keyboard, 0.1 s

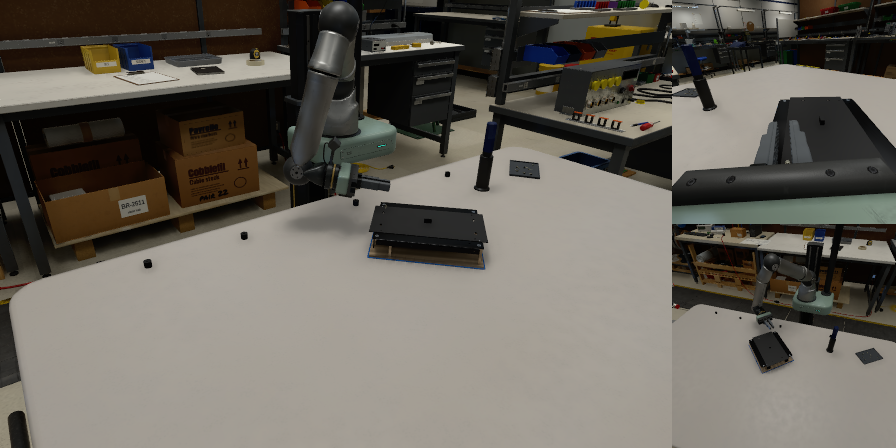R 128 462 1116, 99 14 -8, -7 -3 -100, 13. Base. Camera 576, 0 46 89, 100 -1 0

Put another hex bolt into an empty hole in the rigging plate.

> d12 r17 w3 q1 j1
